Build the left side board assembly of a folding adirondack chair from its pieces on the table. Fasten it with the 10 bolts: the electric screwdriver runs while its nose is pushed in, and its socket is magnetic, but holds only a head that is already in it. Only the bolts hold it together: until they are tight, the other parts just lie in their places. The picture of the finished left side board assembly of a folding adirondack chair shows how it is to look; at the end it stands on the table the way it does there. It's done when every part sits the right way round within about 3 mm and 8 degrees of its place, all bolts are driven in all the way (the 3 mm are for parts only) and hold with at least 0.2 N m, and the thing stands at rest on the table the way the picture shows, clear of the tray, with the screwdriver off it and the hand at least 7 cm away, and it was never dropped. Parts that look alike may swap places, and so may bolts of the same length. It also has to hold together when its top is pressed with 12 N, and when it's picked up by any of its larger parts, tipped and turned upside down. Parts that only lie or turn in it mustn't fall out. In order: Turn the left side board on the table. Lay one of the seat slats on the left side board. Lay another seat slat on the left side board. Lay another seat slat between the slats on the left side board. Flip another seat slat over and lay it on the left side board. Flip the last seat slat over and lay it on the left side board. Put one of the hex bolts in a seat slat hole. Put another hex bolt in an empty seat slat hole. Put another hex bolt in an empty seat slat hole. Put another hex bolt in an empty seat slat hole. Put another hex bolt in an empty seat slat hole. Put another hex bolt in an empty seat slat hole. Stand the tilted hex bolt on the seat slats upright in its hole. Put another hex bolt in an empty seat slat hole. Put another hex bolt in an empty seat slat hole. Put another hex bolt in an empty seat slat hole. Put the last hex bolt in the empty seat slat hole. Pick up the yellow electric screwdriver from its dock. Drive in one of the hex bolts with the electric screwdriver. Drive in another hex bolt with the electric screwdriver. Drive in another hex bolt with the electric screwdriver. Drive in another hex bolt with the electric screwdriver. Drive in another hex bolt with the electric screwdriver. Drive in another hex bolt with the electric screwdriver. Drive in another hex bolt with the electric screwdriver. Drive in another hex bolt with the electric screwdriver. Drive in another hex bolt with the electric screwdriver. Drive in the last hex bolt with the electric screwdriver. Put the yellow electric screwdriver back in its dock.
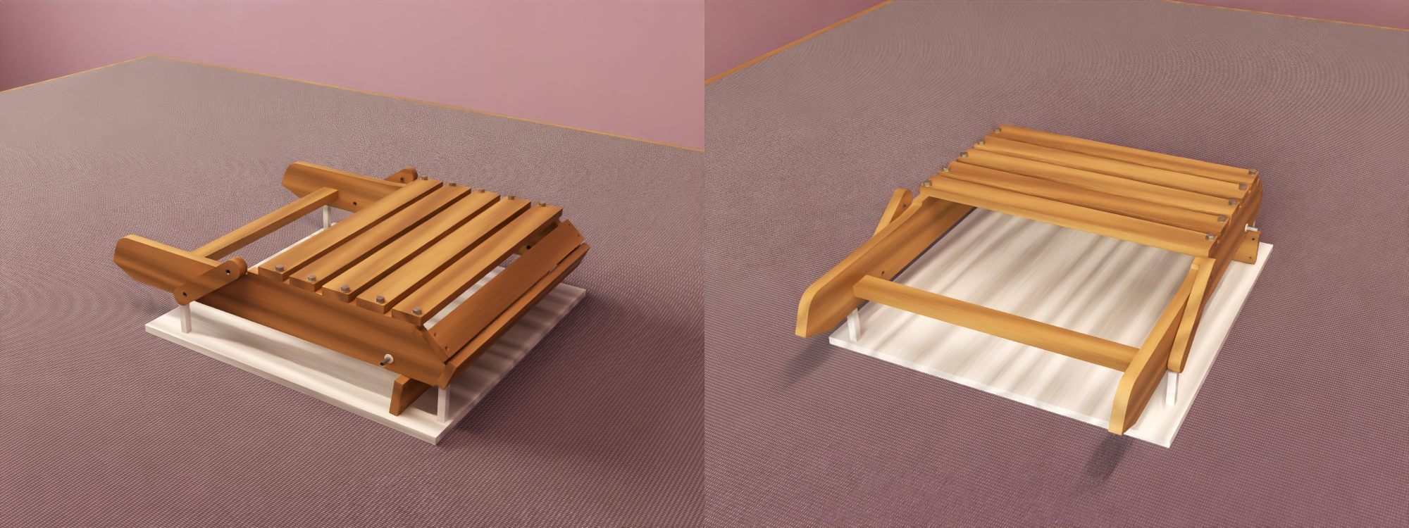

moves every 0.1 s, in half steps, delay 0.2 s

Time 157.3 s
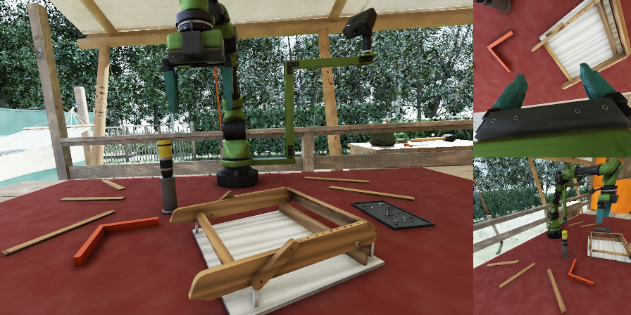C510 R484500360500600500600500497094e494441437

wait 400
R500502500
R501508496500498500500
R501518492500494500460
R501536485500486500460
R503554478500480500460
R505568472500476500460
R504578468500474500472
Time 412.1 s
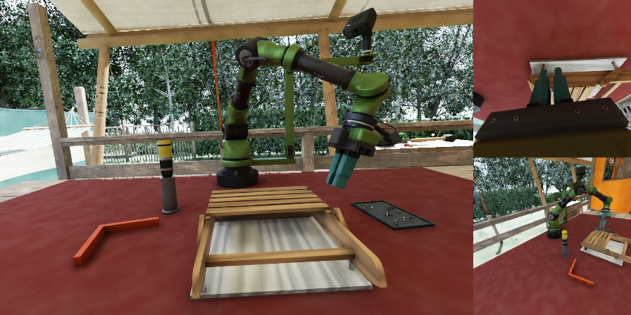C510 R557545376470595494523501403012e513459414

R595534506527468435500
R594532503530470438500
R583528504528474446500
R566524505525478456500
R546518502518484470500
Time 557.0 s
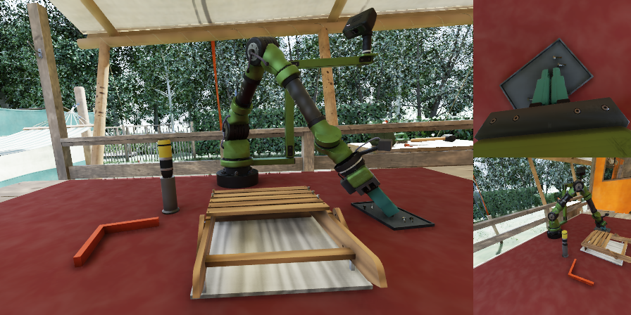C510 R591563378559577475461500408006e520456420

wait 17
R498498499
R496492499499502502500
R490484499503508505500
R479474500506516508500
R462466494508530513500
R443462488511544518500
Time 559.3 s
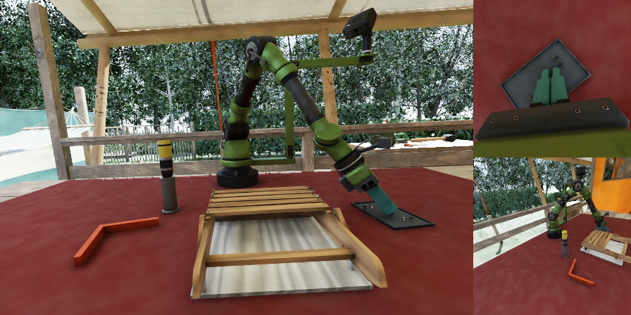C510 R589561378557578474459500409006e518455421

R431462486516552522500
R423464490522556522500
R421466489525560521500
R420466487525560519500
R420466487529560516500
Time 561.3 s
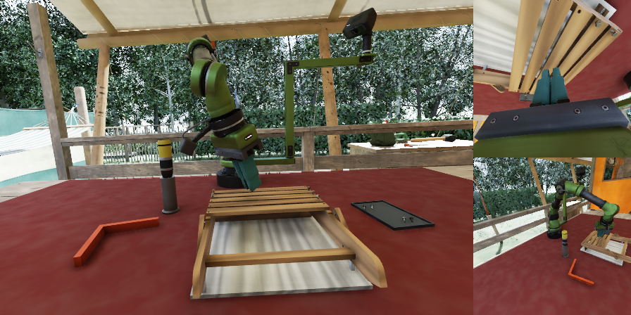C510 R505540366535591522446500584006e474454423

R428508494508550475500
R446512493504538480500
R465514497502524488500
R484514499502512494500
R494510500501504498500
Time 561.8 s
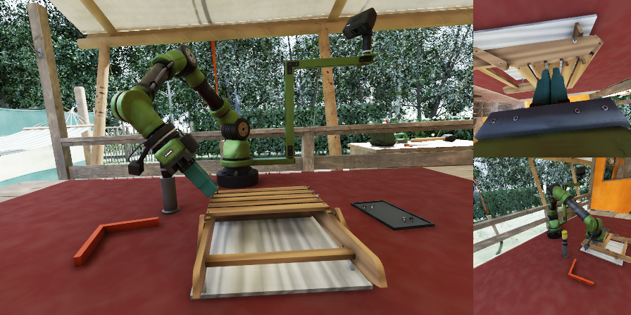C510 R485541364563578506491500600006e459459427

R498504499
hold
hold
hold
hold
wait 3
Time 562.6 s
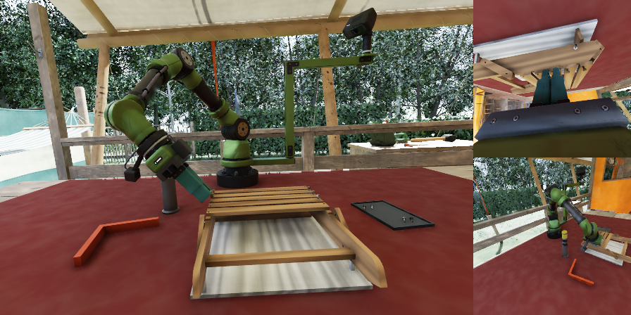C510 R483543363565576503496499600006e457460428

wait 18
R500502500
R500504500
R500506500
R500506500
R500506500
R500508500
R500508500
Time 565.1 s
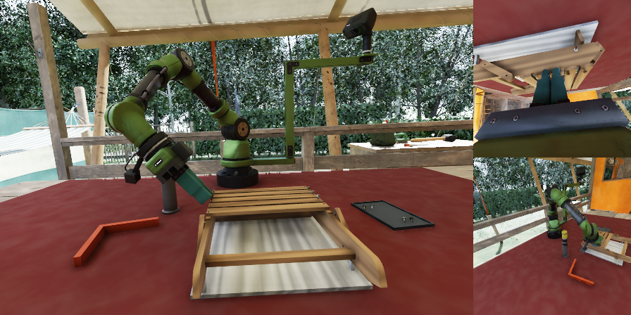C510 R483545363565576503496499600006e457460427

hold
hold
hold
hold
hold
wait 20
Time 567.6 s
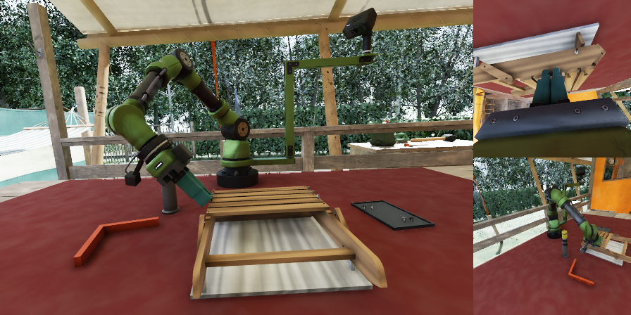C510 R483546363565576503496499600006e457461427

hold
hold
hold
hold
hold
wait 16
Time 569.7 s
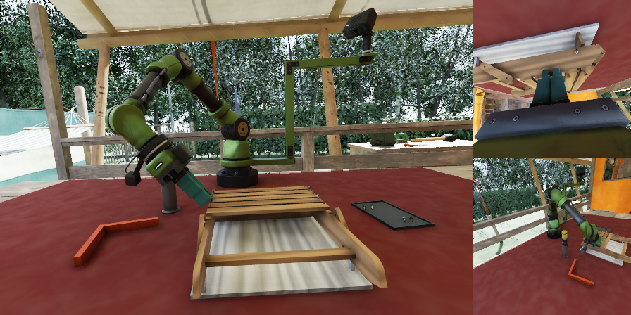C510 R483546363565576503496499600006e457461427

hold
hold
hold
hold
hold
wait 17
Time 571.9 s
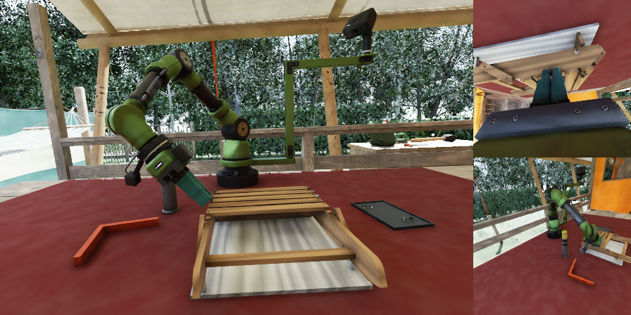C510 R483546363565576503496499600006e457461427

hold
hold
hold
hold
hold
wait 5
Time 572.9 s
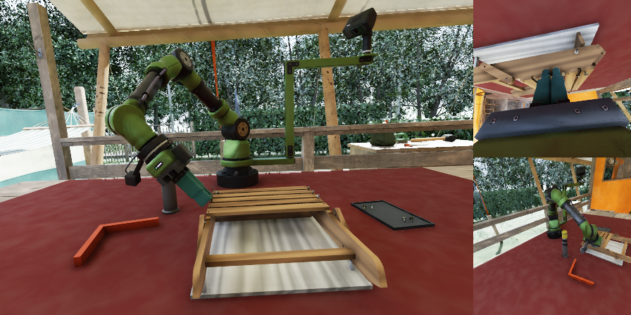C510 R483546363565576503496499600006e457461427

hold
hold
hold
hold
hold
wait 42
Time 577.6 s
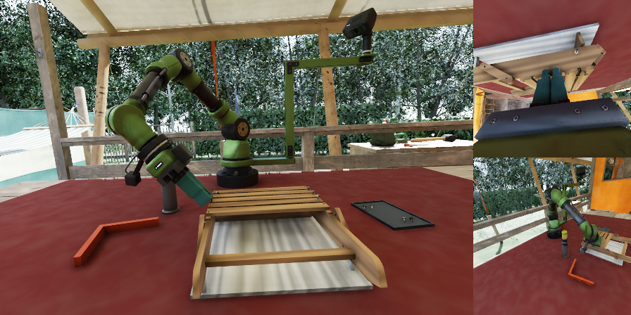C510 R483546363565576503496499600006e457461427

hold
hold
hold
hold
hold
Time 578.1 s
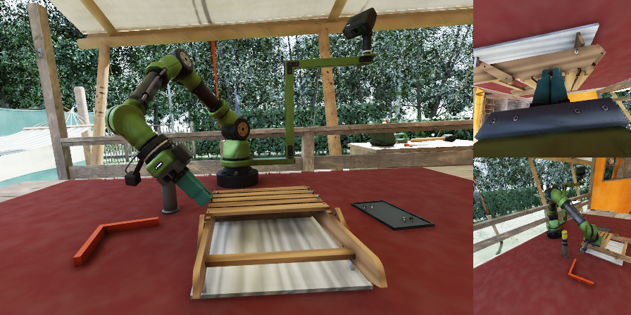C510 R483546363565576503496499600006e457461427

hold
hold
hold
hold
hold
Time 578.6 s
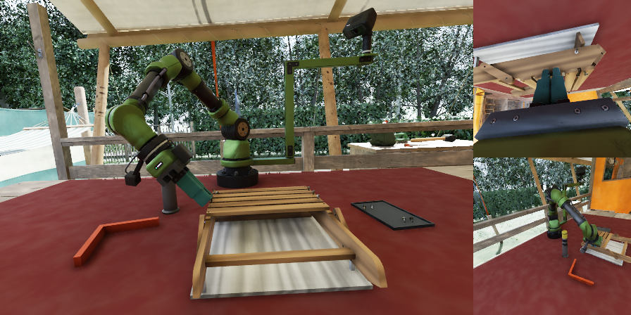C510 R483546363565576503496499600006e457461427

hold
hold
hold
hold
hold
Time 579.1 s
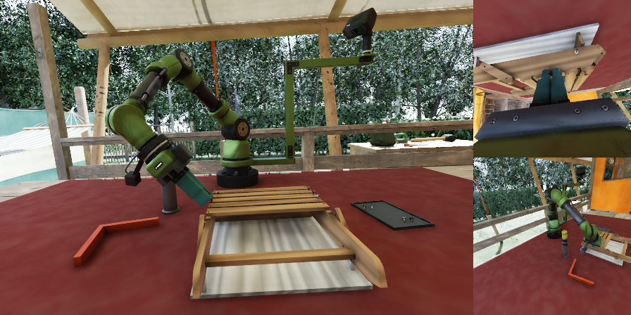C510 R483546363565576503496499600006e457461427

hold
hold
hold
hold
hold
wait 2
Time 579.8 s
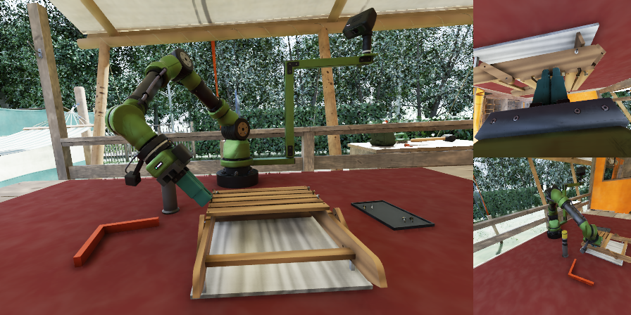C510 R483546363565576503496499600006e457461427

hold
hold
hold
hold
hold
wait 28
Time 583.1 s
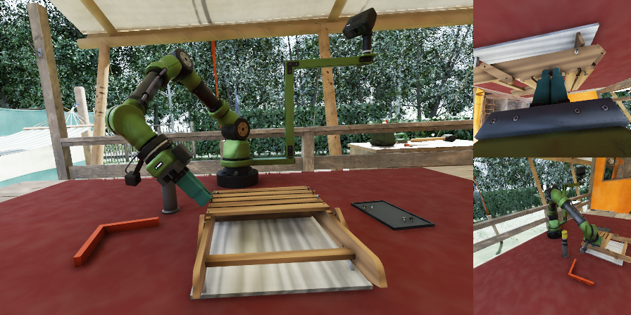C510 R483546363565576503496499600006e457461427

hold
hold
hold
hold
hold
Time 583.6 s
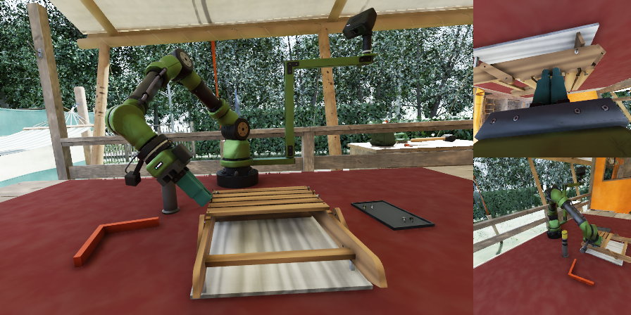C510 R483546363565576503496499600006e457461427

hold
hold
hold
hold
hold
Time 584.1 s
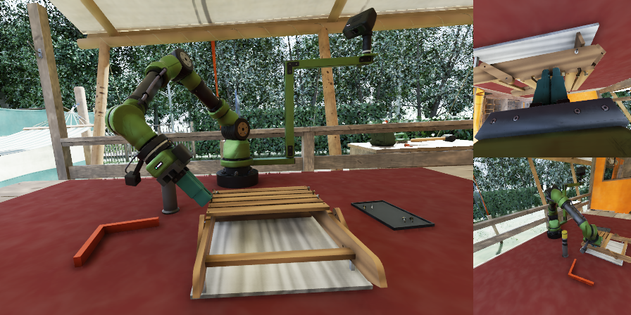C510 R483546363565576503496499600006e457461427

hold
hold
hold
hold
hold
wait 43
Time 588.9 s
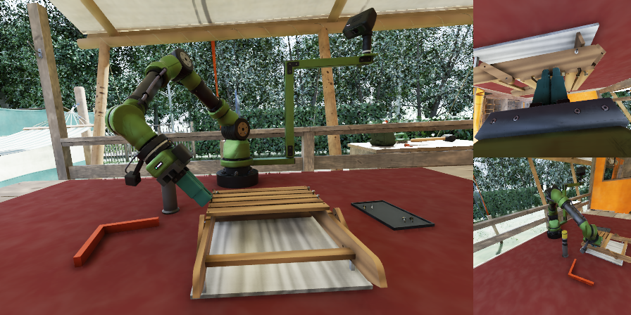C510 R483546363565576503496499600006e457461427

hold
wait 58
R500502500
R500502500500502500515
R500502500500502500506
hold
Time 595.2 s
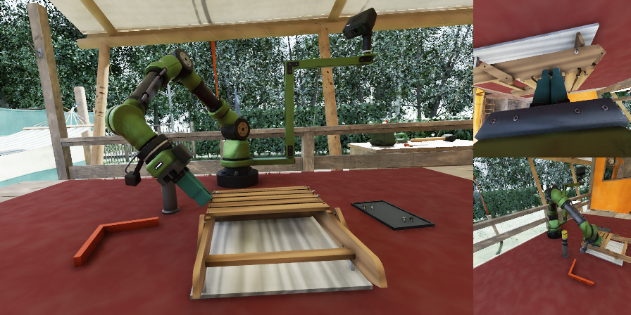C510 R483546363565576503496499600006e457461427

hold
hold
hold
R500498500
R502492501
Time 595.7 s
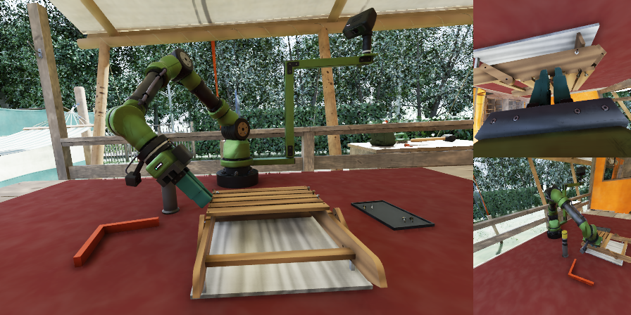C510 R483546363565576502497499600012e456461427

R502484501499500504500
R503480505499502510500
R506478513500504521500
R510480520502508534500
R517488526502512547500
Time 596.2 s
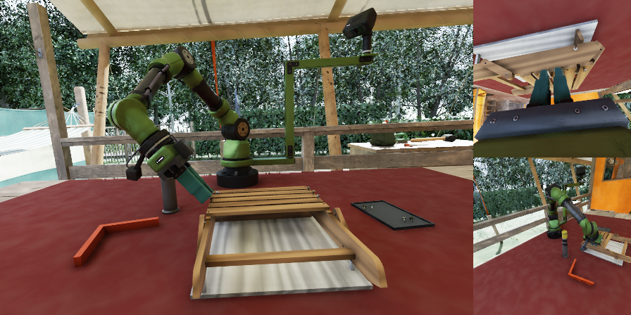C510 R483543364562578501498500600012e459458429

R519496531502514558500
R519500533504514560500
R516500528504512552500
R512500521504510539500
R508500513502508526500
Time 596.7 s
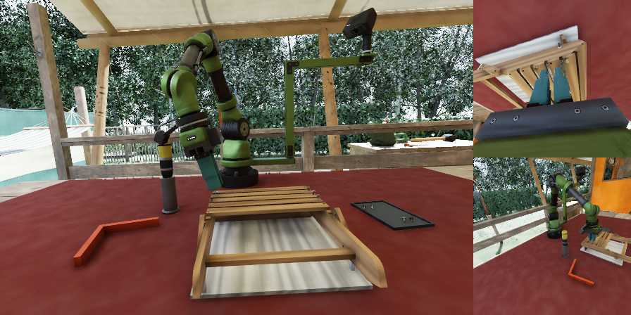C510 R488541371522598499509499600012e480443438

R504500508501504515500
hold
hold
hold
hold
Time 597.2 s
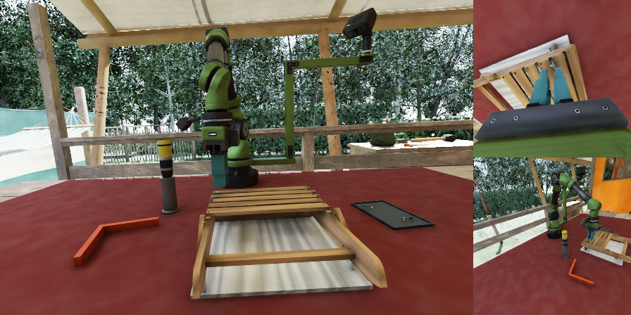C510 R489541375500600500514500599012e488441440

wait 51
R500502500500502500500
R502506501500504500500
R501512503500506500500
R500516500500508500500
R499518497500508500500
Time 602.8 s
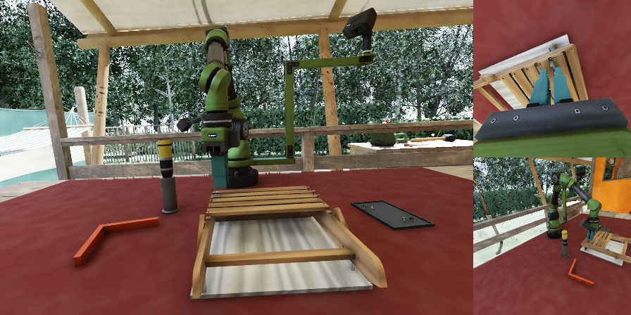C510 R490542375500600500516500599012e488441440

R498516499
R500512500500502500500
hold
R500504500
R500502500500500500488
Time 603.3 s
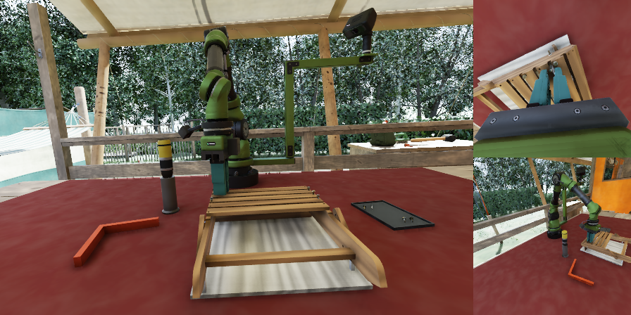C510 R489545375500600500521500598012e487442437

hold
hold
hold
hold
hold
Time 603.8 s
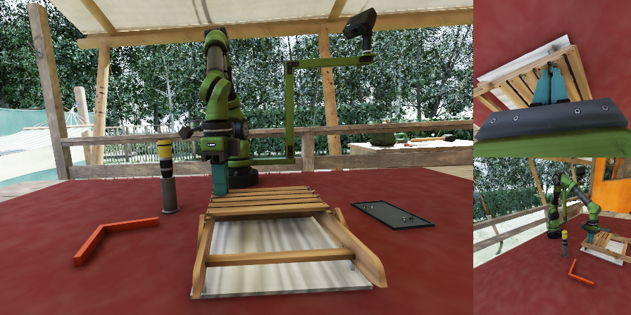C510 R489546375500600500521500598006e487442437

hold
hold
hold
hold
hold
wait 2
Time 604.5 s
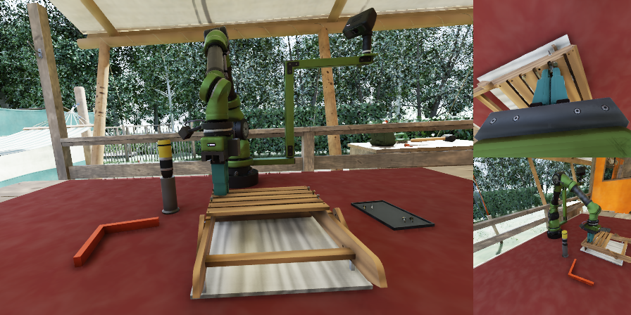C510 R489546375500600500521500598006e487442437

hold
hold
hold
hold
hold
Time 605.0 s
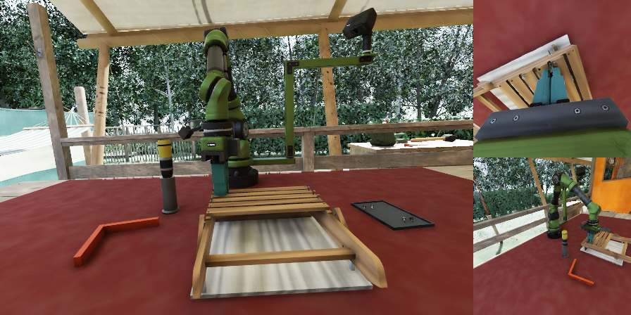C510 R489546375500600500521500598006e487442437

hold
hold
hold
hold
hold
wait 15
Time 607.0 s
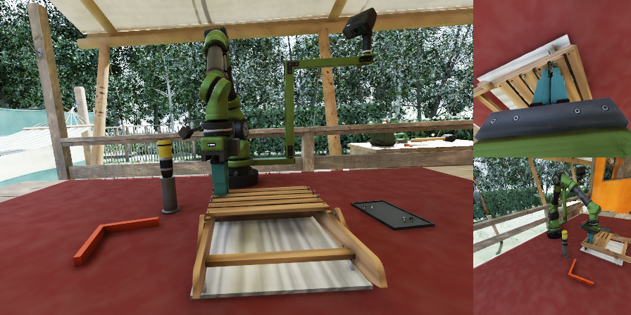C510 R489546375500600500521500598006e487442437

hold
hold
hold
hold
hold
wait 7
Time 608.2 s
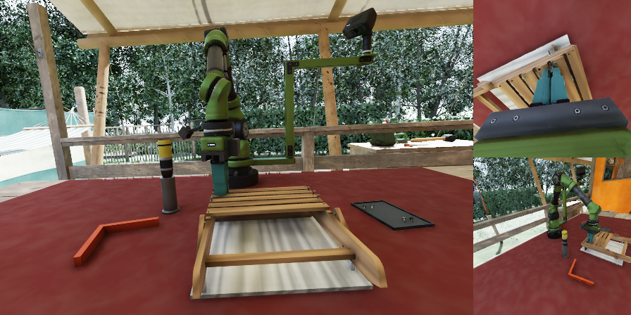C510 R489546375500600500521500598006e487442437

hold
hold
hold
R500498500
R500492500
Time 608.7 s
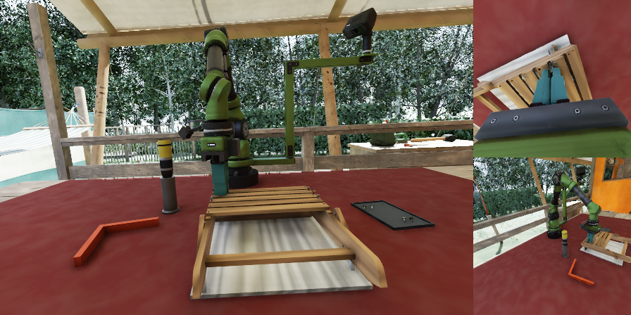C510 R489546375500600500521500598006e487442437

R500484500499498497500
R501478498499496491500
R499474497499494479500
R496474494495492463500
R496478492493488449500
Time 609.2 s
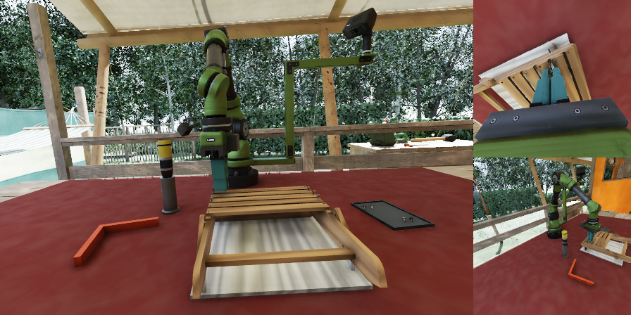C510 R490543374503600500520500598006e487441439

R496484492494484439500
R493490489494482435500
R492494487494482435500
R493500489496484442500
R494506494497488457500
